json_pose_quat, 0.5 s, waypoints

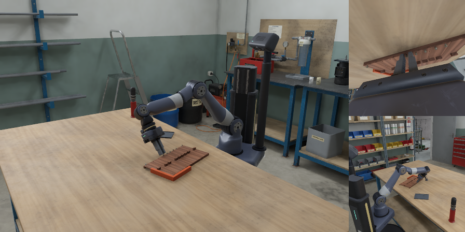R 592 -180 29, 9 56 -82, -99 16 0, 11. Base. Camera 1806 550 660, -84 -46 -30, -48 88 0
{"arm": {"position": [0.592, -0.180, 0.029], "rotation": [0.227, -0.619, 0.726, 0.194], "gripper": 0.011}, "base": [0.000, 0.000, 0.000]}

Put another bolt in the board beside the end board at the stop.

{"arm": {"position": [0.597, -0.183, 0.047], "rotation": [0.226, -0.617, 0.728, 0.196]}}
